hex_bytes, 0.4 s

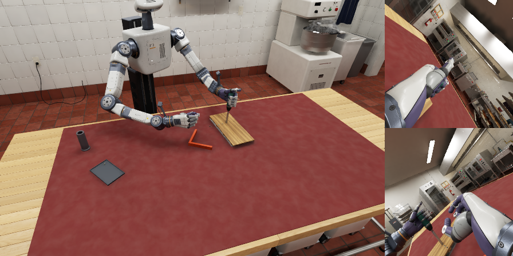R 27 681 1055, 86 1 52, 49 -33 -81, 6, tips 18 32 107, 18 62 107, 6 43 74, -10 40 66, -21 39 60. L 200 626 1094, -21 -4 -98, -98 1 21, 0, tips 66 -94 79, 22 -45 77, 5 -42 76, -11 -39 75, -29 -45 76. Base. Camera 833, 0 59 81, 100 0 0

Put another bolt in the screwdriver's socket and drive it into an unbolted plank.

800800800800800800F208008008008008008008008008008008008008008008007BA5ED803824802521FFF800800800800800800800800800800800800800800800800800800
